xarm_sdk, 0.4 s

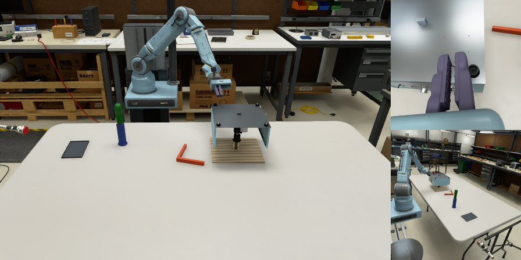R 529 424 251, 92 11 -37, 12 -99 0, 6. Base. Camera 1883 246 811, -87 4 -49, 4 100 1
arm.set_servo_cartesian([529.5, 423.7, 251.1, 179.6, -68.1, 7.5])
arm.set_gripper_position(70)
base.move(0.0, 0.0, 0.0)

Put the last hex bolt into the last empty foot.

arm.set_servo_cartesian([533.7, 404.9, 233.0, 178.9, -78.4, 8.2])
arm.set_gripper_position(0)
